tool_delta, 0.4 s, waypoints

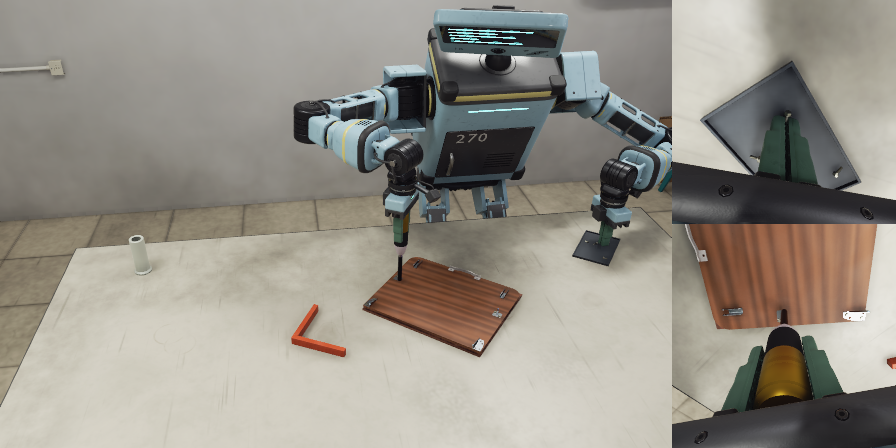R 138 832 1315, 0 100 1, -43 0 -90, 35. L 726 980 1481, 0 100 0, 22 0 -98, 2. Base. Camera 995, -2 52 85, 100 3 0

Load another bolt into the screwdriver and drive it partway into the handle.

R499500501500501498490 L500501501500500500498 B500500500
